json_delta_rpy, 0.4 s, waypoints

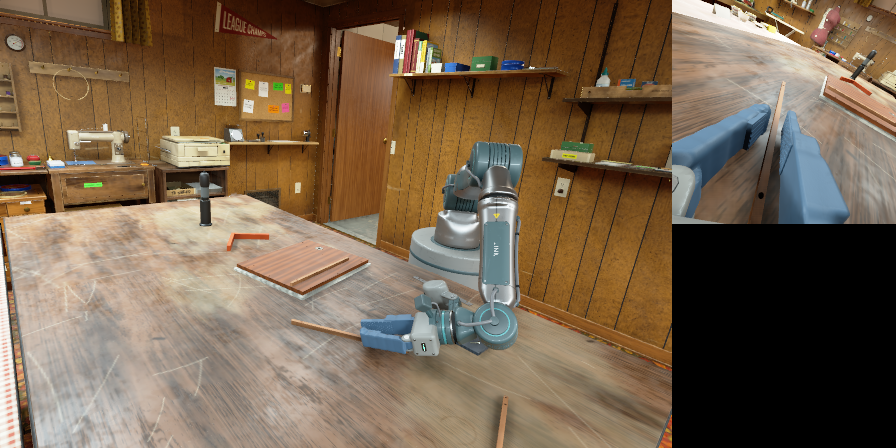R 670 184 788, 45 -85 -29, -86 -49 11, 18. Base. Camera 1202 640 1213, -65 -70 -28, -74 66 7

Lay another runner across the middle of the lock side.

{"arm": {"position": {"x": 1.1, "y": -0.1, "z": -9.5}}, "base": {"forward": 0.0, "left": 0.2, "turn_left": 0.0}}
